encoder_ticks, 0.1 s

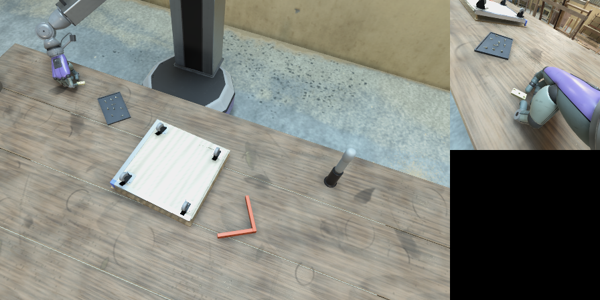R joints 32 69 193 44 -69 -70, 648 -208 0, -15 27 -95, 88 47 0, 7, tips 18 29 104, 18 66 105, 7 36 86, -9 32 78, -18 33 70. Torso joints 690. Base. Camera 1391 686 1107, -51 -14 -85, -35 93 5
2407,2830,193,2545,1264,1250,7,18,29,104,18,66,105,7,36,86,-9,32,78,-18,33,70,690,0,0,2048

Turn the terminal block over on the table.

2407,2830,193,2545,1264,1250,0,18,34,104,19,61,104,7,36,86,-9,32,78,-18,33,70,690,0,0,2048
